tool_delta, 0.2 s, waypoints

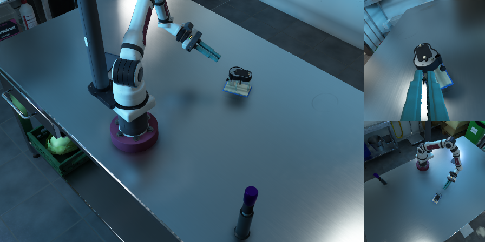R 144 985 1272, 82 40 -40, -55 42 -72, 6. Camera 1102, 1 73 69, 100 -1 0

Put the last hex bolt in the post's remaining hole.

R514489528505510470494
